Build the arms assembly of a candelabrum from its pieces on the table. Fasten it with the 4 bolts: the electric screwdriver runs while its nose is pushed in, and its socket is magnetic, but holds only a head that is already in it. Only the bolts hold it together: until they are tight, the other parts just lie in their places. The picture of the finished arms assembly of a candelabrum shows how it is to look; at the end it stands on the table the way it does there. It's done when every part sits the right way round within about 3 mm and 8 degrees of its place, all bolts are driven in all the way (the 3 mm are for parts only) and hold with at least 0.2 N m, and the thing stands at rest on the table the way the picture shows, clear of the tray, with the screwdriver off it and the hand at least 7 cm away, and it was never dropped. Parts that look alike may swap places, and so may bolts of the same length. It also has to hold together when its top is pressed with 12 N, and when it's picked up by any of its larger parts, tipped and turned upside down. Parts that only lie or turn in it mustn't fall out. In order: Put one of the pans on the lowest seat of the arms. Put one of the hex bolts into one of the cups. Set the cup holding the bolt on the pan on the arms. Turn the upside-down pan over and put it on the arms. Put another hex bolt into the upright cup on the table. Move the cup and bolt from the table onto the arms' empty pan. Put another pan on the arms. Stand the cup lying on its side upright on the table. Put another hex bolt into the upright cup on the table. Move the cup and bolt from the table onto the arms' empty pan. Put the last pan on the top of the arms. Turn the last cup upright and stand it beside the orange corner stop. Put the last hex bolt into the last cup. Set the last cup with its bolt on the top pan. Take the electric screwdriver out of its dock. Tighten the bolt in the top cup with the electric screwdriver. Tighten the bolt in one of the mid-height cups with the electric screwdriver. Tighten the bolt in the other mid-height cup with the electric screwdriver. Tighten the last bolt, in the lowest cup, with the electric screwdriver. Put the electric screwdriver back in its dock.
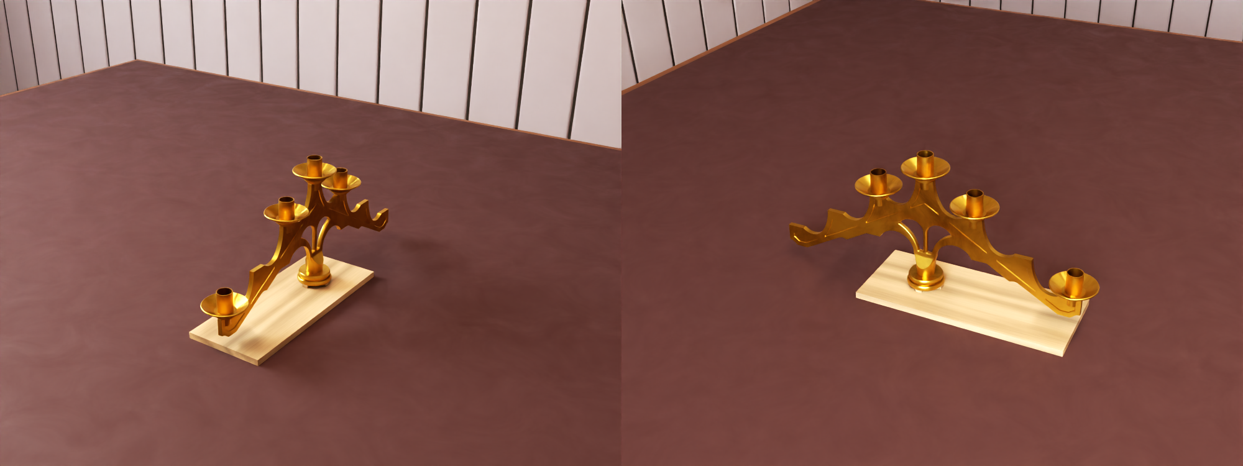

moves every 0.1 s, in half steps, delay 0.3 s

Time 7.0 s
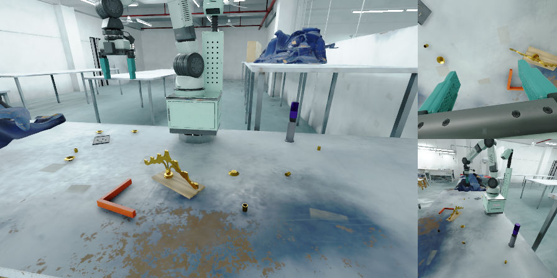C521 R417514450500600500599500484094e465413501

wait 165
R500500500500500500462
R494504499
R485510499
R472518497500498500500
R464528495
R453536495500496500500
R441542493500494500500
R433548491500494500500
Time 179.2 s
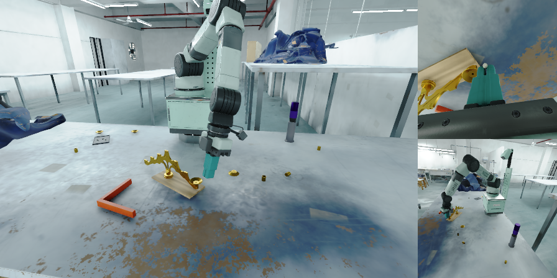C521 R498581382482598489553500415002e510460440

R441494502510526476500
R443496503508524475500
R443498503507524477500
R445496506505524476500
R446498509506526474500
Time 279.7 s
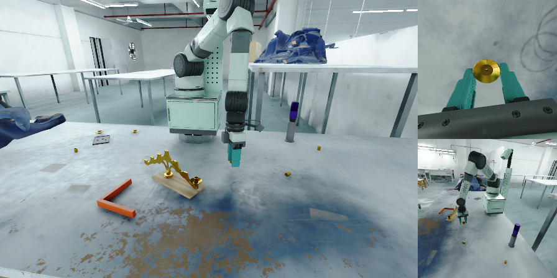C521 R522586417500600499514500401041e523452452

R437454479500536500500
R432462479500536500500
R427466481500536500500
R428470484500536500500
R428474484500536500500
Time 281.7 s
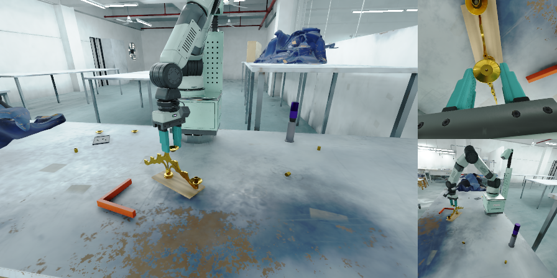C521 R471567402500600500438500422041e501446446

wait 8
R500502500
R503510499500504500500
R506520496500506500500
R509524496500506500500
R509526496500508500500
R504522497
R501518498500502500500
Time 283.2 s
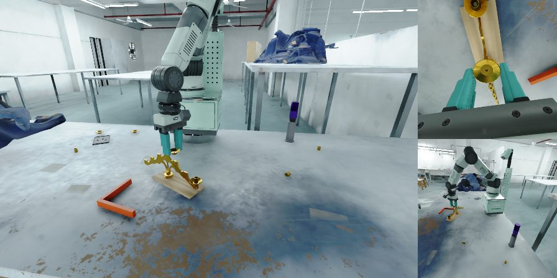C521 R473570402500600500435500424041e502449444

R500510500
R500506500
hold
hold
hold
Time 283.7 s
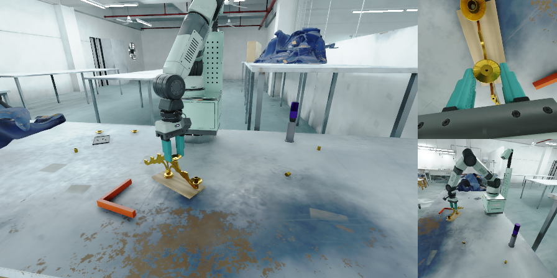C521 R473575401500600500433500426041e502451442

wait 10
R500500500500498500500
hold
R500500500500498500500
R500502500
hold
R500502500
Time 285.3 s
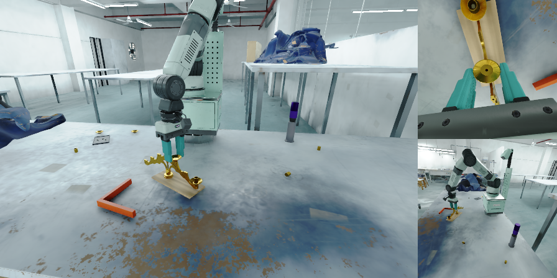C521 R473575401500600500434500425041e502451442

R500502500
R500502500
R500502500
R500502500
R500500500
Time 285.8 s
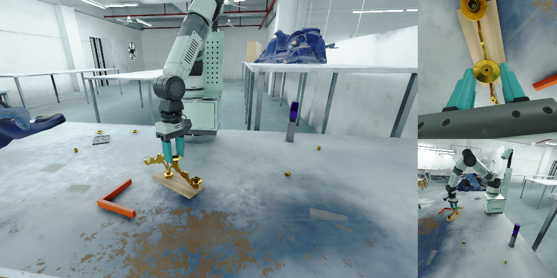C521 R473575401500600500434500425041e502452442

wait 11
R500500500500500500507
hold
hold
hold
hold
hold
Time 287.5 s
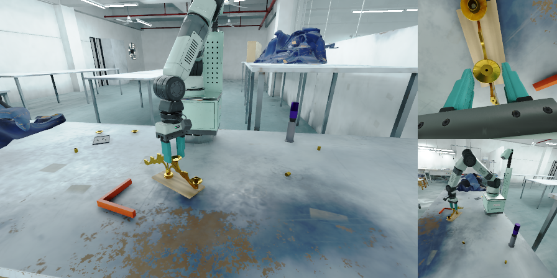C521 R473575401500600500434500425048e502452442

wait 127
R500498500
R500488500
R500474500
R500460500
R499452506
R486454520504502502500
R467462535504506504497
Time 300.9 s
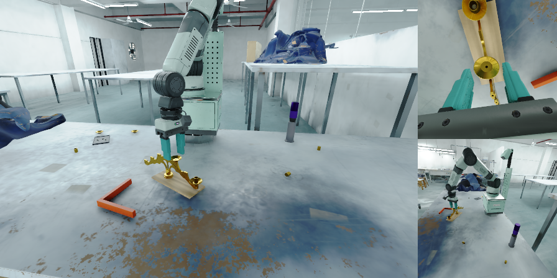C521 R473570401500600500434500425048e502449444

R450470551504508506500
R441478564506508505500
R436484573508508506497
R435488577507510508500
R432488578509512509497
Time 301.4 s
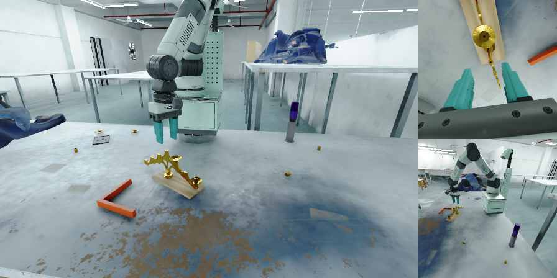C521 R463560413497600503430500428045e500440451

R429490579511512510500
R427492575512512508497
R423496569512512508500
R419500567511514510497
R424504562511514510500
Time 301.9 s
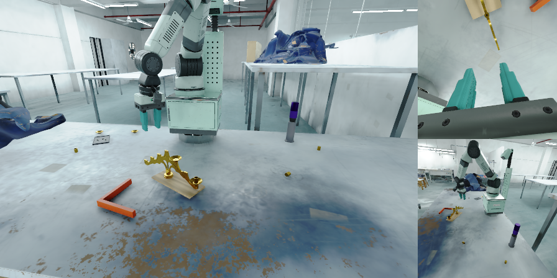C521 R444557434490599512423500436037e494436453

R424508562513514509497
R427512562513514509500
R427514566513514509497
R428516571513514509500
R429518574514514507497
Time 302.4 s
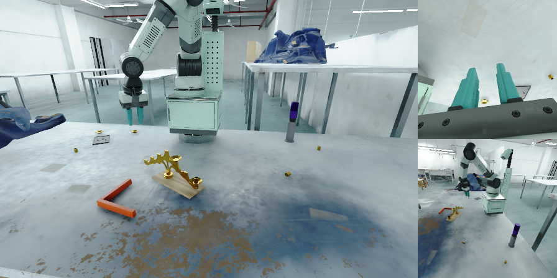C521 R423559452485596525415500447031e484441447

R432522573514514507500
R435526572514514507497
R434528570513514506500
R433532563513514506497
R428538558513514506500
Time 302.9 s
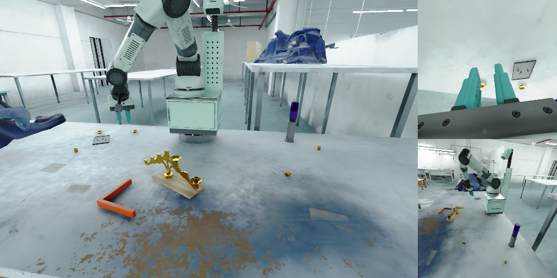C521 R403564472483590540409501459022e468452438

R427536557513512506497
R427534557513512504500
R425534556512510504500
R423536555509510504500
R428534549507508504500
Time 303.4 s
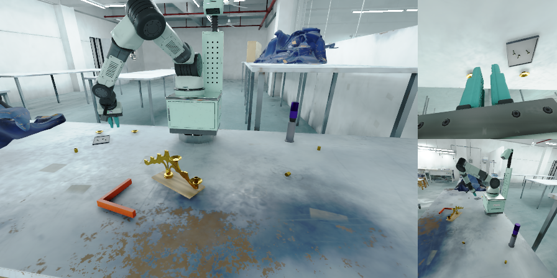C521 R384574488485584552404501471016e448470434

R434532543508506502500
R444528537505504503503
R453524530504504502500
R464524522504504502500
R479522512504502502500
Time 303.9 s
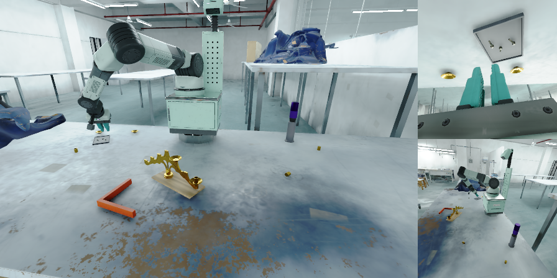C521 R365583501487579560402500479016e430487437

R490520506502500501497
R496514503
R498508499
R499506497
hold
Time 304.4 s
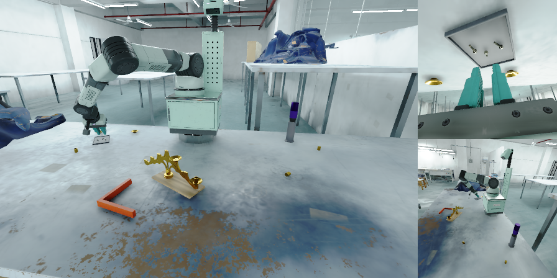C521 R359589505488578562402500481016e425495439

hold
hold
R500500500500500500503
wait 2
R500500500500500500497
hold
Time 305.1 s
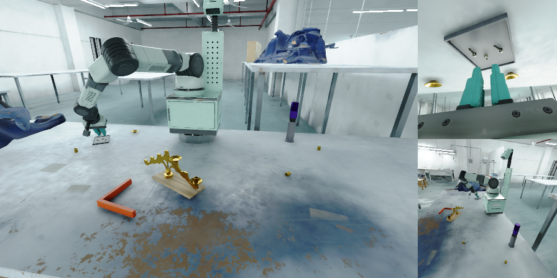C521 R359589505488578562402500480019e425495439

hold
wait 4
R500500500500500500503
hold
hold
R500500500500500500497
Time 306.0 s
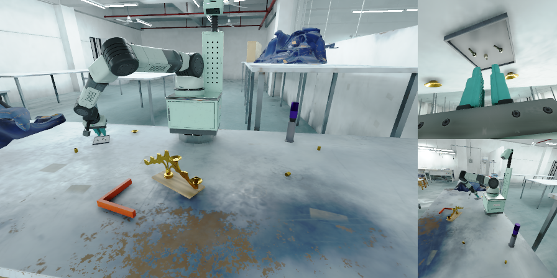C521 R359589505488578562402500480016e425495439

hold
hold
hold
hold
hold
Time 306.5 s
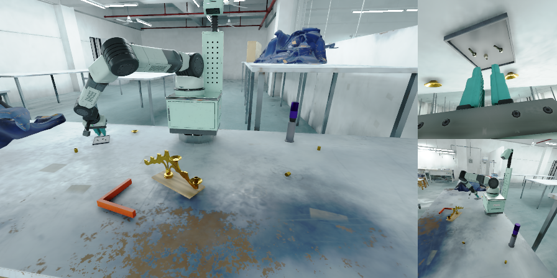C521 R359589505488578562402500480016e425495439

hold
R500500500500500500503
hold
hold
R500500500500500500497
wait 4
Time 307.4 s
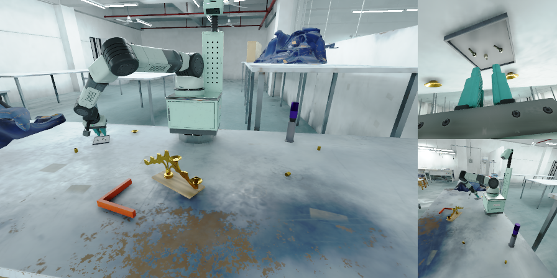C521 R359589505488578562402500480015e425495439

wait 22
R499500502
R498504504
R497506505
R498508508
R498508508
R496508507
R496508507
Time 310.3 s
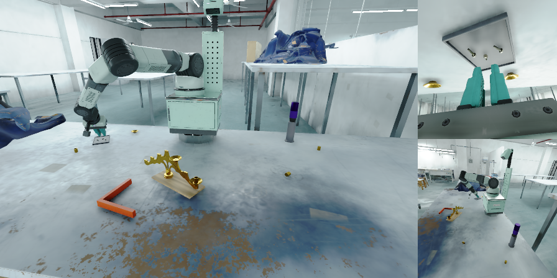C521 R359590505488578562402500480015e424496440

R498508508
R499508506
R499508502
R500508500
R500506500
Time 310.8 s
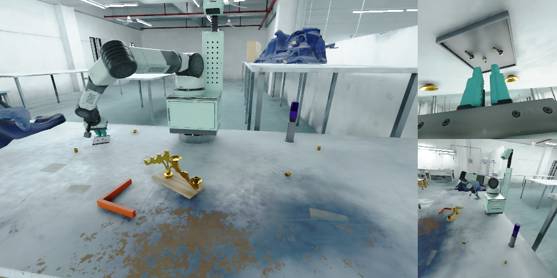C521 R358593508488578562402500480015e422498441

R500504500
R500504500
hold
R500502500
R500502500
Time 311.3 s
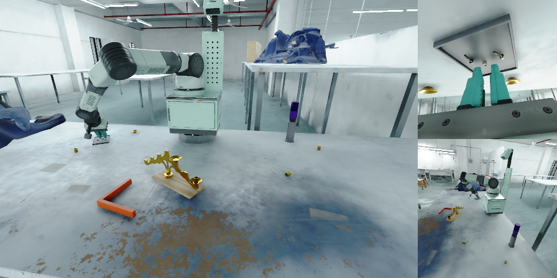C521 R358594508488578562402500480015e422499441

R500502500
R500502500
R500502500
R500502500
R500504500
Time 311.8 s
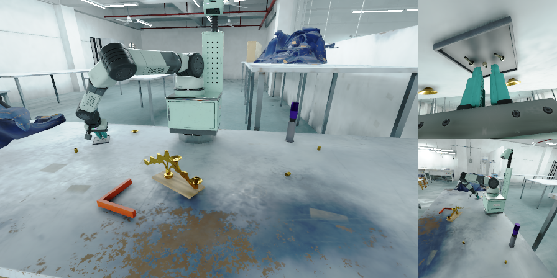C521 R358595508488578562402500480015e422499441

hold
R500500500
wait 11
R500500500500500500497
hold
hold
R500500500500500500497
hold
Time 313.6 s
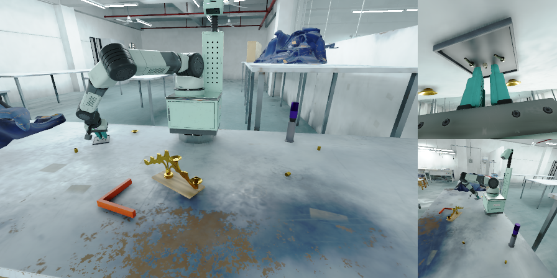C521 R358595508488578562402500480014e422499441

R500500500500500500497
hold
hold
hold
hold
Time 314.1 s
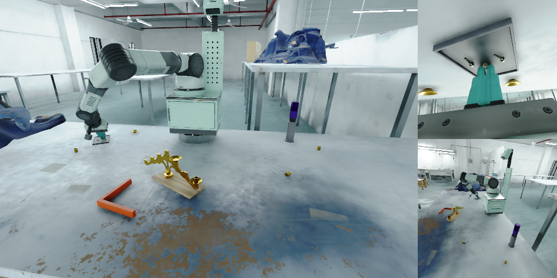C521 R358595508488578562402500480002e422499441

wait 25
R500494500
R500484500
R502476492498498499500
R505474476494496499500
R512476459490494497500
R516476445488492496500
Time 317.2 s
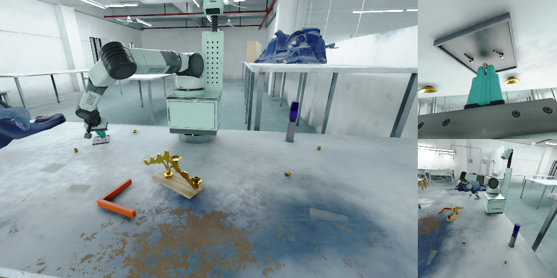C521 R358592507487578561402500480002e422496441

R521476432484490496500
R521476423480486495500
R522472417478484491500
R525472414476482490500
R528474413474480489500
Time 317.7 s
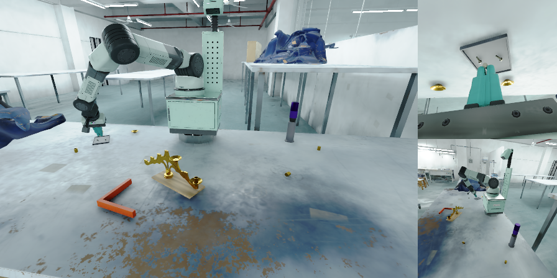C521 R363585491485586549404500471002e428481440

R531480417472480488500
R531484421473482487500
R531486426474482485500
R532486427474480485500
R536486428474480485500
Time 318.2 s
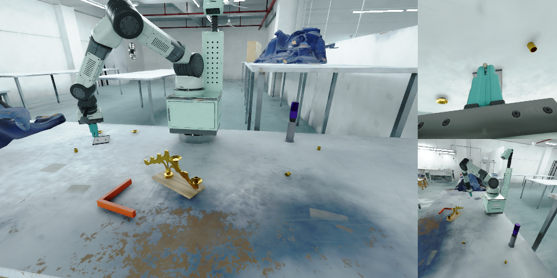C521 R371579468488596524411500454002e431461447

R539488432475480483500
R539490432476480481500
R539494435476480481500
R542498438477480479500
R544500439479480479500
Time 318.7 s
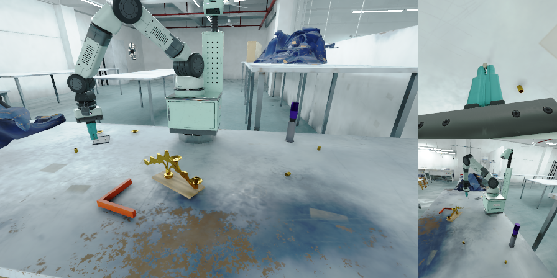C521 R380576448501600499422500437002e428452456

R547504438479480479500
R551506438479482479500
R556506437480480477500
R563508437481480475500
R570510437481480475500
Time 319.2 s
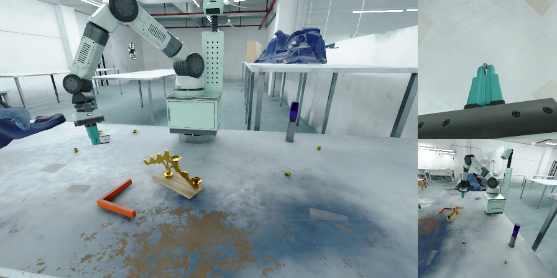C521 R393576431522596482435500424002e422453461

R571512439483482476500
R572516437486482475500
R568518440487482478500
R568516445489484481500
R562514453493488483500
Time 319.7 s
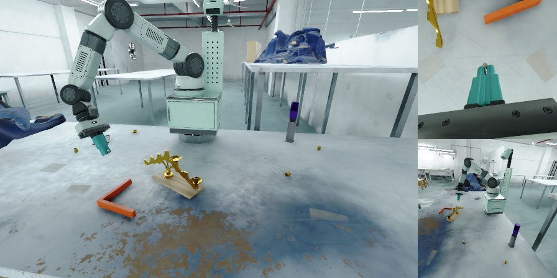C521 R412579414548584474451501413002e418461458

R551516461494490486500
R542516470495492488500
R531516478496496494500
R521514486497498496500
R510514494
